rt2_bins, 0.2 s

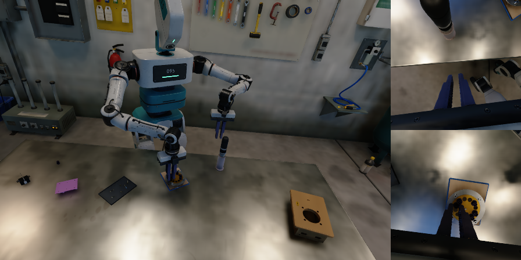R 532 -158 36, -1 0 -100, 2 100 0, 15. L 431 189 127, 1 0 -100, -46 -89 0, 15. Base. Camera 1235 -499 855, -70 45 -56, 49 87 9

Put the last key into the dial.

0 128 128 140 128 128 128 225 128 128 128 128 128 128 225 128 128 128
